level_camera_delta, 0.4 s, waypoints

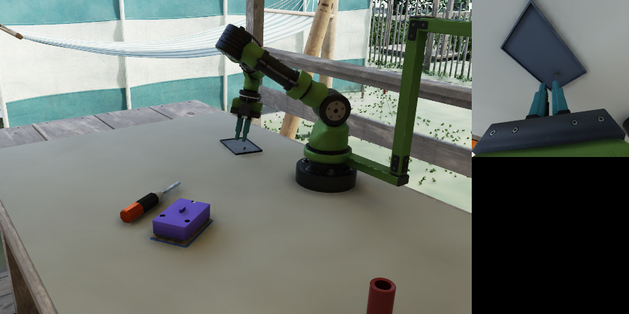R 20 499 1509, -19 97 -15, 97 16 -19, 13. Camera 548, 0 35 94, 100 -1 0

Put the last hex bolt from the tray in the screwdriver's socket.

R509516495482518487500
